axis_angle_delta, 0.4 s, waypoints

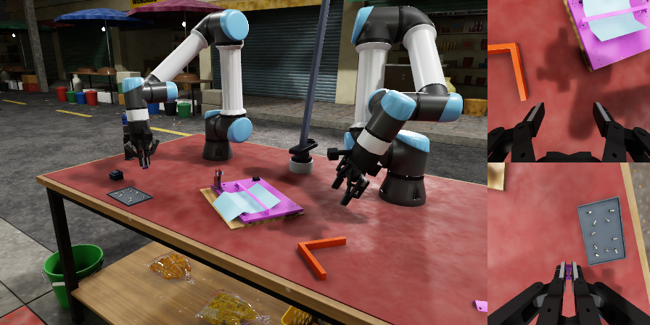R 520 -384 105, 4 14 -99, 94 -33 -1, 8. L 404 317 116, 6 -41 -91, -77 -60 22, 72. Camera 1262 601 482, -77 -56 -31, -58 81 0

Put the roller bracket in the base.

right position: 0.3 10.0 -0.1; rotation: 0.23 -0.33 -0.92 2.8; gripper: 0.0
left position: 3.3 9.7 -0.6; rotation: 0.27 0.20 0.94 22.1
